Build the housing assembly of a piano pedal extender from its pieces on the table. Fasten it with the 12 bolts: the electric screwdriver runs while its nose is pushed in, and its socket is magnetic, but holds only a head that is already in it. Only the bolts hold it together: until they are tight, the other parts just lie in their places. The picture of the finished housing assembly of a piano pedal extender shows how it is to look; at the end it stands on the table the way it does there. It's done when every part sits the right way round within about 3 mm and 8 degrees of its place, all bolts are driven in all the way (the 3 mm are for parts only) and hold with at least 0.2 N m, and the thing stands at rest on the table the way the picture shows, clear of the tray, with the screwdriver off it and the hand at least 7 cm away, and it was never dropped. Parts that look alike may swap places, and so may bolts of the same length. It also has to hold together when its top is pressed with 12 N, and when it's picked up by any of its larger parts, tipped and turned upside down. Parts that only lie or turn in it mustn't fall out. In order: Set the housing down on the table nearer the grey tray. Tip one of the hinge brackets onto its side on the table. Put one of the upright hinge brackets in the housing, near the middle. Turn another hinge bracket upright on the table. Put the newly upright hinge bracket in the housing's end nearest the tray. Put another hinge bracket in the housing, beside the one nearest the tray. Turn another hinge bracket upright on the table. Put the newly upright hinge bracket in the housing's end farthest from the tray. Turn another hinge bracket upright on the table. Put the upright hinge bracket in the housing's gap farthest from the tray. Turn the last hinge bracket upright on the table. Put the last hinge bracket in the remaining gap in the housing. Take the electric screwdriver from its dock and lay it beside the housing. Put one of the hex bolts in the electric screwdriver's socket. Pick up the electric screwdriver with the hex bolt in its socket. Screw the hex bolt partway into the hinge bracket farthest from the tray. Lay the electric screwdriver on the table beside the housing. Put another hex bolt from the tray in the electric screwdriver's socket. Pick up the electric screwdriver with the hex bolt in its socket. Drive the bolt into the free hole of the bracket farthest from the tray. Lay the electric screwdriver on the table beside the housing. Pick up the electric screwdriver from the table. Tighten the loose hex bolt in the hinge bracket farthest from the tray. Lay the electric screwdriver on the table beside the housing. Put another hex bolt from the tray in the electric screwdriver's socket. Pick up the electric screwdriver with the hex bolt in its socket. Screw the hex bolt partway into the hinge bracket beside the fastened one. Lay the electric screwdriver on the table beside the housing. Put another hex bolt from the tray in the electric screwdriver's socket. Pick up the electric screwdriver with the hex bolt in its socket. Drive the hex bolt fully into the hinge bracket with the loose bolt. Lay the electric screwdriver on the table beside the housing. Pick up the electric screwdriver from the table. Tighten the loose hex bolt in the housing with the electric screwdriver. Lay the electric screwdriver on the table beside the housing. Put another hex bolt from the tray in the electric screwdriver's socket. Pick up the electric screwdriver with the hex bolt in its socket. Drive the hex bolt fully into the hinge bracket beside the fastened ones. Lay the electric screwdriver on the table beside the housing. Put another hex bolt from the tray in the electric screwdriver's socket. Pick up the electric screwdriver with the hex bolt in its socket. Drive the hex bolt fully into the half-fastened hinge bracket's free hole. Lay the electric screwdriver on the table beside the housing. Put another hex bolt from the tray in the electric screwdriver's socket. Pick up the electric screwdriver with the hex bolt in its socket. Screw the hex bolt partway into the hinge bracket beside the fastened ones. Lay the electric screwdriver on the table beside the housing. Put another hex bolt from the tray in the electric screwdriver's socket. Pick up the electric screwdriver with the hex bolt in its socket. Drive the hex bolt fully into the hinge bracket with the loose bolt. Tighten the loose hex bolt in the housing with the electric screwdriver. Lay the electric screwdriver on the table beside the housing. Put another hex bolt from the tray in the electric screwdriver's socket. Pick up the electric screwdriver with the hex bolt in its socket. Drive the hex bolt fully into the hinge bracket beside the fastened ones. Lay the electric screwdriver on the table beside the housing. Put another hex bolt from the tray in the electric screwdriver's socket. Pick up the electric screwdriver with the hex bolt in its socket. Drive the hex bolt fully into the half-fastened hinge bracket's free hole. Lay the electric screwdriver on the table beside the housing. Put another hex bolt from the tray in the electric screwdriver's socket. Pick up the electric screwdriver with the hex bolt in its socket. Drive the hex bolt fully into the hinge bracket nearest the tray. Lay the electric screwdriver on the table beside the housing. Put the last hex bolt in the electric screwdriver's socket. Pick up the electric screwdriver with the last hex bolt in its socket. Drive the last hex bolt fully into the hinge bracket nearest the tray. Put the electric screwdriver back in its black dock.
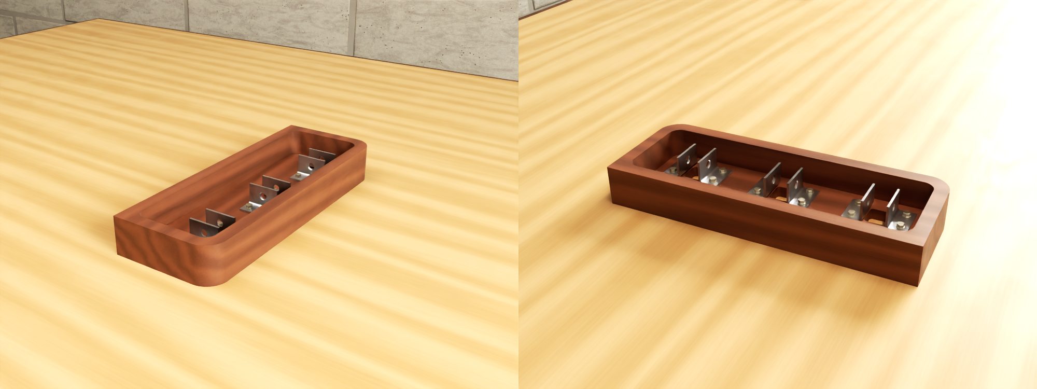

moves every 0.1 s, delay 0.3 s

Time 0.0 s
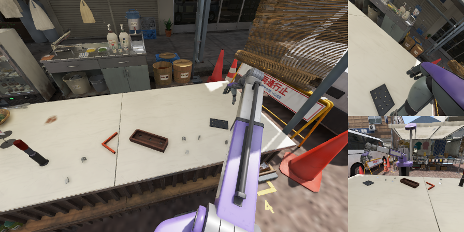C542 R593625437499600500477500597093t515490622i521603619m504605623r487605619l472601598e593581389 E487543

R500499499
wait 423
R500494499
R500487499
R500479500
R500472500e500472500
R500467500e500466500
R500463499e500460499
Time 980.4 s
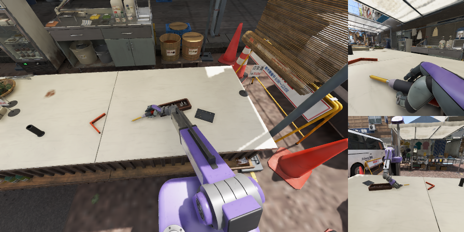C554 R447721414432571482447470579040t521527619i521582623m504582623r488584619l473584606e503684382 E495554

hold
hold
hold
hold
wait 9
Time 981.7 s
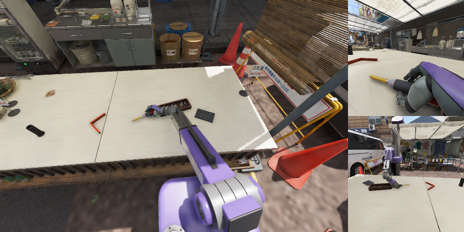C554 R447721414432572482447470579040t521527619i521582623m504582623r488584619l473584606e503684382 E495554

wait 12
R498506498
R498503498t494486503m500501500r499499501
R498499498t494485503i500502500m500502500r499500501l500501500
R498494498t494484503
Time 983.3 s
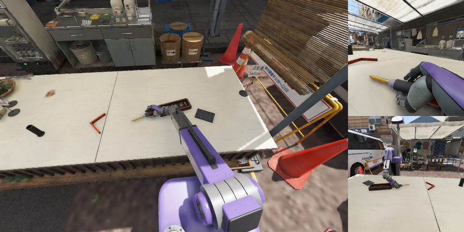C554 R447721414432572482447470579040t521527619i521582623m504582623r489584619l473584606e503684382 E495554

R499489497t495484503m500502500l500501500
R501483496t495484502l500501500
R502477496t496488500
R503472497t499497500
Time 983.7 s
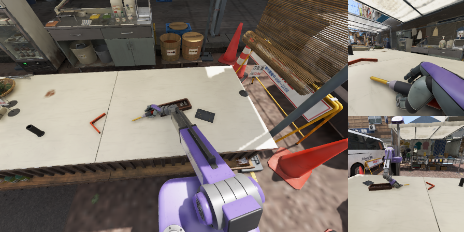C554 R446719413433572482447470579048t518520621i521583623m504583623r488584620l473585606e503683381 E495554

R503472498t501502500
R502480499t501504500
hold
hold
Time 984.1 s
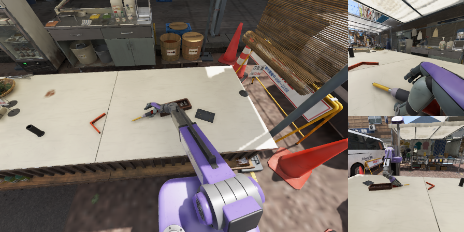C554 R447711412433572482446470579061t514508622i521583623m504584623r488584620l473586605e504676379 E495554

R501499499
hold
hold
hold
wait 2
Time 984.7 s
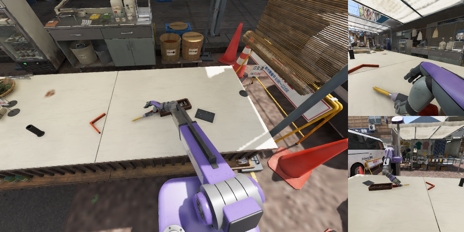C554 R447707412433572482446470579058t515511622i521583623m504584623r488584620l473586605e504672379 E495554

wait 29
R501498500501501497500t500501500m500499500l500499500
R502497500503503491500t500505500
R502496500504504486500t501510499i500498500m500497500
R501495501505505483500t501513498i500495500m500496499
R500494501505505482500t501509498
R500494501505505482500t499493501i500501500m500502500l500498501
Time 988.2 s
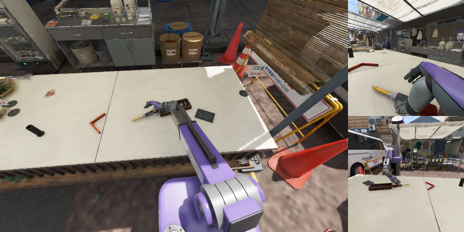C554 R447708412436575483446472579057t515512622i521583623m504584623r488584620l473585605e503670378 E495554

R500494500504506482500
R500495500504506482500t499490501m500503501l500499500
R500495501504506482500l500501500
R500496501503505481500
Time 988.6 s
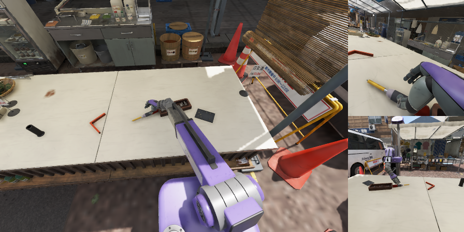C554 R448707413454588491446479581043t516522621i521579623m504580622r488584620l473584606e497661374 E495554

R500496501503505481500
R500497501503505481500
R501497502502505482500
R501497502502505483500
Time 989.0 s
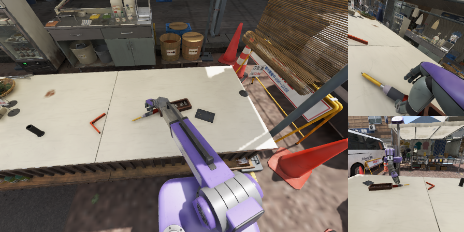C554 R449706414475597498448488585056t515512622i521582623m504583623r488584620l473584606e488654371 E495554

R502497502501504486500
R501498500501502492500
hold
hold
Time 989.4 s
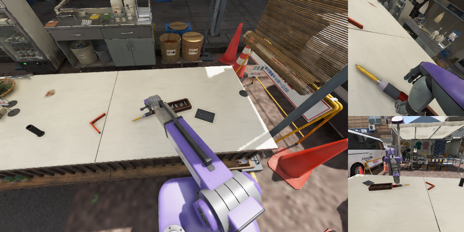C554 R450705415498600501453498588056t515512622i521582623m504583623r488584620l473584606e478650369 E495554

hold
hold
hold
hold
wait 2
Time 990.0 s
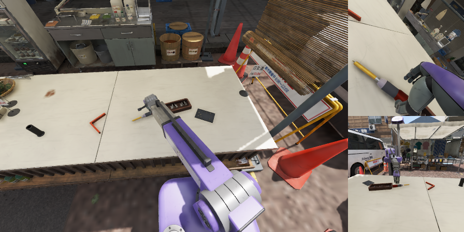C554 R450705415506600502454501589056t515512622i521582623m504583623r488584620l473584606e475649369 E495554

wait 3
R501509500
R500521502
R500527502500499499500
R501524501
R501518499
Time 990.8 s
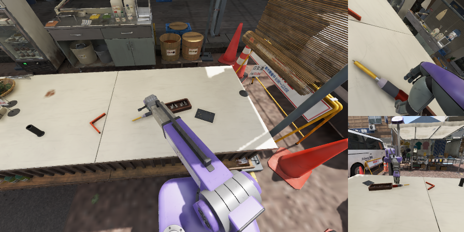C554 R450707415506600502454501589056t515512622i521582623m504583623r488584620l473584606e475650369 E495554

R502515498
R501511499
R500508500
hold
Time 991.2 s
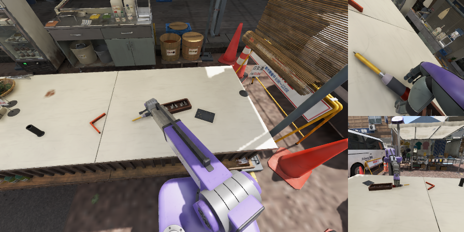C554 R450716415507600502453501588056t515512622i521582623m504583623r488584620l473584606e475658370 E495554

hold
R501499499
Rt500502500m500497500r500498500l500498501
Rt500504500i500498500m500495500r500496500l500495501
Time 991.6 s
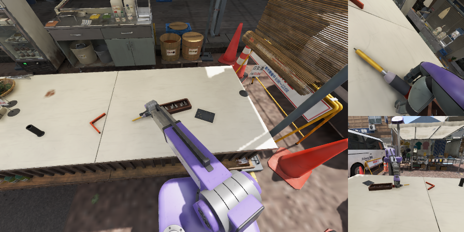C554 R450719416507600502453501588056t515512622i521582623m504583623r488584620l473584606e475661370 E495554

Rt500504500m500495500r500496500
Rt500503500m500495500r500495500l500496501
Rt500502500i500498500r500496500
Rt500502500
Rt500502500
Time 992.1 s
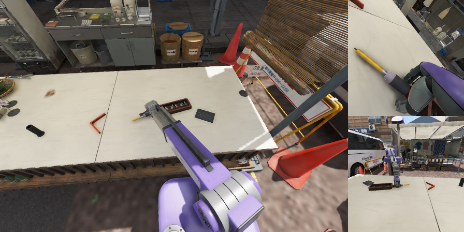C554 R450719415507600502453501588049t515516622i521581623m504579623r488581620l473580607e475661370 E495554

Rt500502500
Ri500499500
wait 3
Ri500499500
hold
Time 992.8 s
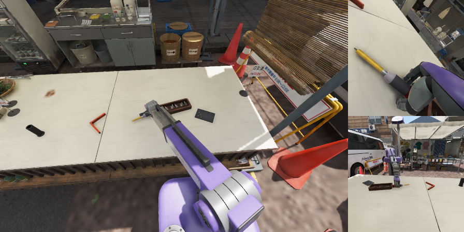C554 R450719415507600502453501588044t515519622i521579623m504576623r488577620l473578607e475661370 E495554

Rt500503500i500496500m500497500r500497500l500497500
Rt500505500i500493500m500494500r500494500l500495501
Ri500493500l500495501
Rt500504500r500496500
Rt500504499i500495499
Rt500501500i500499500
Rt500501500i500495500m500496500r500496500
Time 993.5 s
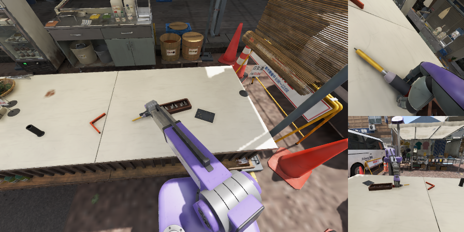C554 R450719415507600502453501588033t515523622i521572623m504571623r488572620l473574608e475661370 E495554

Rt500503500m500494499r500494500l500498500
Rm500499500r500499499
Rt500501500i500497500m500499500r500498499l499497500
Rt500507498i500494499m500498499r500497499l499495500
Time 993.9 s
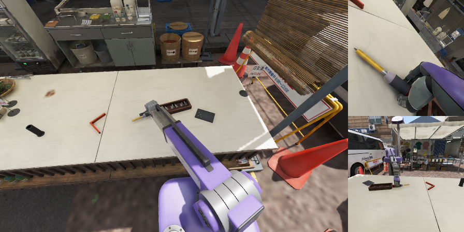C554 R450719416507600502453501588029t515525622i521568623m504569623r488570620l473573608e475661370 E495554

Rt501512496i500491498m500495498r500498500l500492500
Rt501516495i500490498m500495498l500493500
Rr500498500
Rr500497499
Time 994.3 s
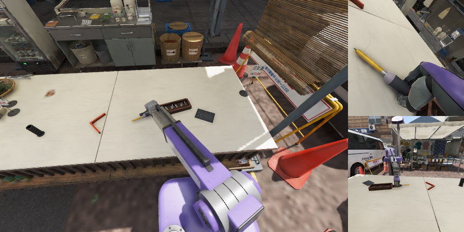C554 R450719416507600502453501588026t515526622i521566623m504568623r487569619l472568608e475661370 E495554

hold
hold
Rr500499500
hold
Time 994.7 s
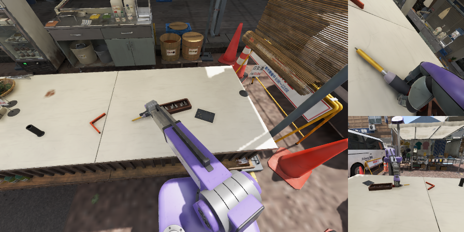C554 R450719415507600502453501588025t515526622i521565623m504567622r487568619l472564608e475661370 E495554

hold
Rr500498500l501498500
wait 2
Rr501497499l500499500
hold
R501496499
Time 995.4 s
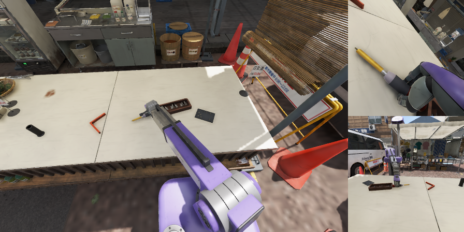C554 R450719415507600502453501588025t515526622i521565623m504567622r487568620l472563608e475661370 E495554

R502493499r500498500
R502488499r500499500
R501483499m500497500
R501475499r500498500
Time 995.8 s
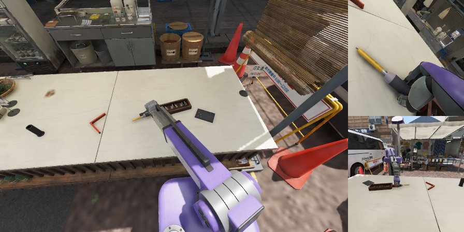C554 R450719415507600502453501588025t516526622i521565623m504567622r488567619l472563608e475661370 E495554

R501471499t499516495
R502470499i500490498
R501474499r500497499
R501483500
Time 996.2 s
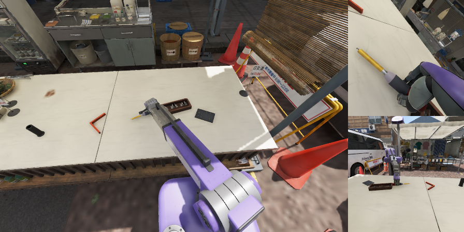C554 R450713415507600502453501588025t516526622i521565623m504567623r488567620l472563608e475656370 E495554

R501492500l501500500
hold
Rr500498500
hold
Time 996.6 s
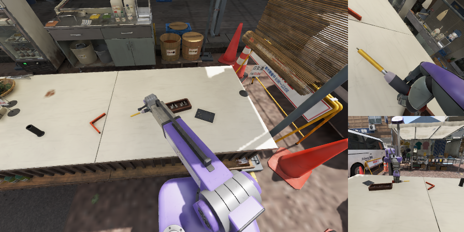C554 R450705415507600502453501588025t516526622i521565623m504566623r487567620l472563608e475649369 E495554

Rl500499500
Rr501497499
hold
hold
Rt499515495
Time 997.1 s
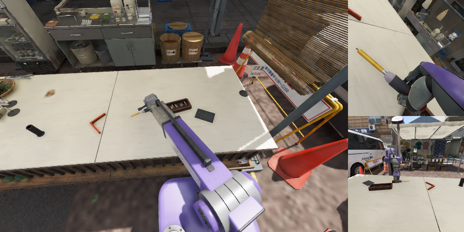C554 R450705415507600502453501588025t516526622i521565623m504566623r487567620l473563608e475648370 E495554

Rr500498500
R501498499501501500500
R503499500501503498500t499516495
R506500500502505496500r500497499
R507501500503506493500m501497499
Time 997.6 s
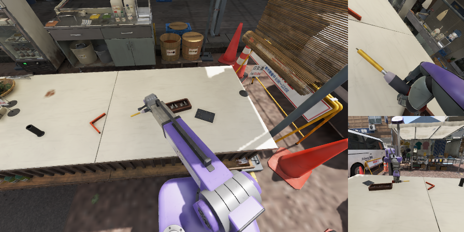C554 R450705415507600502453501588025t516526622i521565623m504566623r488567620l473563608e475648370 E495554

R507502498504507491500
R506504499503506493500
R505505500502504496500r500498500
R503504501m500498499
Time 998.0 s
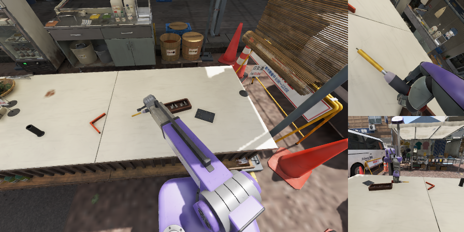C554 R452706416513599505459501591025t516526622i521565623m504566623r488567620l473563608e474649368 E495554

hold
Rr500497499
hold
hold
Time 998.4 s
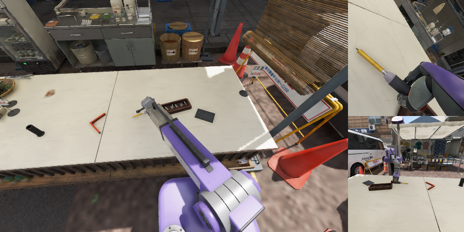C554 R454708416519598506464501593025t516526622i521565623m505566623r488567620l473563608e471651367 E495554

hold
hold
hold
hold
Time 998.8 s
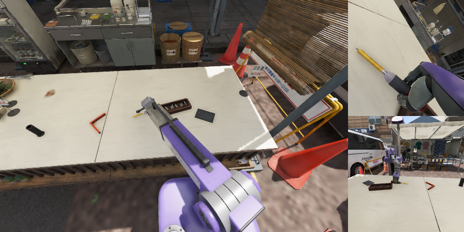C554 R454708416519598506464501593025t516526622i521565623m504566623r487567620l473563608e471652367 E495554

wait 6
Rt498516495
hold
hold
Rt499515495
R500500499t501515496m500496499l500499500
R499506500500499499500
R498510500499498499500
R499510500
R500507499
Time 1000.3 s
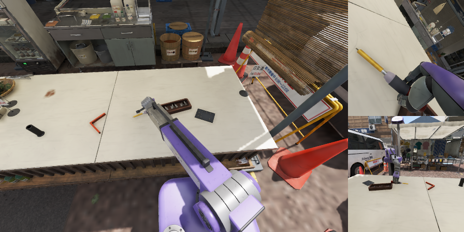C554 R454709416519598506464501593025t516526622i521565623m504566623r487567620l473563608e471652367 E495554

R501504499
R501503499t500509497i500494499m500498499r500499500
Rt500502500i500499500m500499500r500499500
R501500499t500499500i500501500m500501500r500501500l500501500
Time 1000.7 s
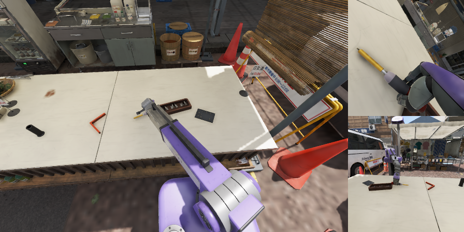C554 R453713416520598506462502593025t517526622i521565623m504566623r487566619l473562608e470655368 E495554

hold
Rt500499500i500501500m500502500r500502500l500502500
Ri500501500r500502500l500502500
Rt500498500i500503500m500503500r500503500l500505500
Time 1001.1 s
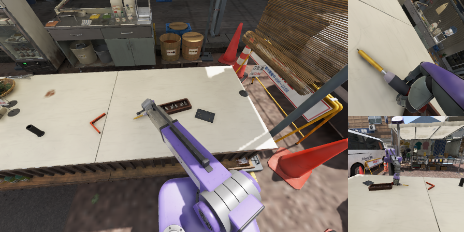C554 R453714416520598506462502592027t517524622i521566623m504566623r487567620l473563608e470656368 E495554

Ri500503500l500502500
Rt500499500i500502500
Rt500501500l500501500
Rt499501500i500503500m500502500r500502500l500504500
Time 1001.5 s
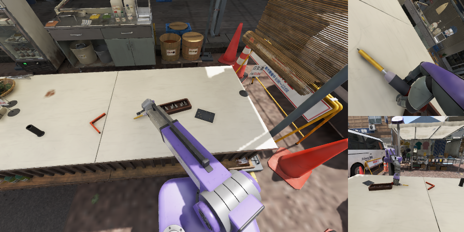C554 R453714416520598506462502593031t517523622i521568624m504569623r487570620l473566608e470656368 E495554

Rt499498500i500506500m500505500r500505500l500510499
Rt499497500
Rl500507499
hold
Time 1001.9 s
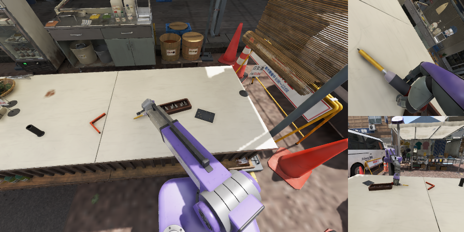C554 R453714416520598506462502593033t516523622i521571624m504571623r487571620l473569608e470656368 E495554

hold
hold
hold
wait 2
Rt499500500
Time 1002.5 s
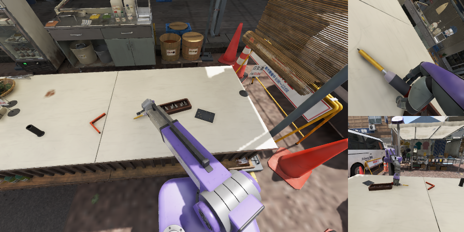C554 R453714416520598506462502593040t516520622i521575624m504575623r487575620l473577607e470656368 E495554

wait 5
Rt500499500m500501500r500501500l499501500
R501498500t500496500i500504500m500505500r500504500l499504499
Rt500493500i500507500m500507500r500507500l499506499
hold
Rl500503499
hold
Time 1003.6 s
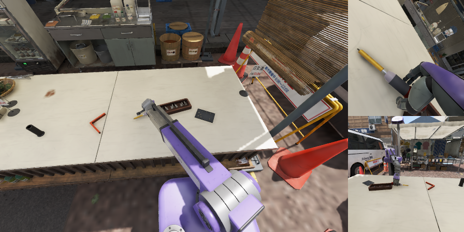C554 R453714416520598506462502593044t515518622i521577624m504578623r487578620l472580607e470656368 E495554

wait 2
R501498499
R501494498
R502488496
R504480494
R505473494
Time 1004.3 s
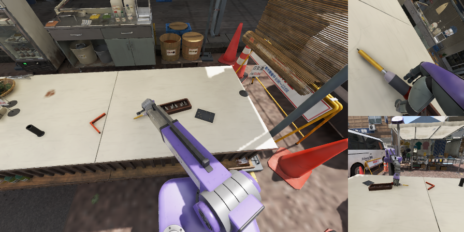C554 R453713416520598506462502593054t515513622i522582624m504582623r487582620l472584606e470656368 E495554

R504468495
R502468497
R500477499
hold
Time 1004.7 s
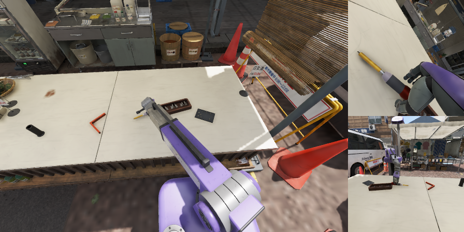C554 R454707414520598506462502592054t515513622i522582624m504582623r487582620l472584606e471651366 E495554

R501497500
hold
hold
hold
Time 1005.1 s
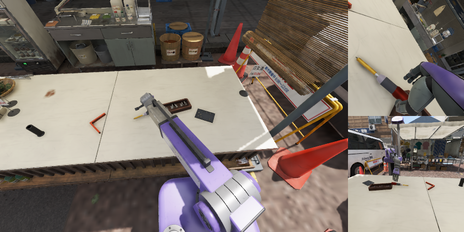C554 R454699414520598506462502592054t515513622i522582624m504582623r487582620l472584606e471643366 E495554

hold
hold
hold
hold
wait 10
